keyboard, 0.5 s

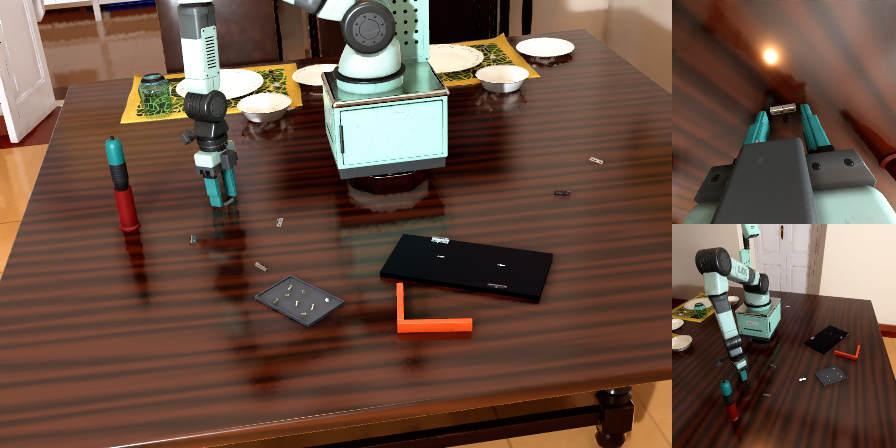R -321 931 1825, 5 100 -3, -49 0 -87, 46. Camera 947, -3 49 87, 100 6 0

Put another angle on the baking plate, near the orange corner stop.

> f3 x19
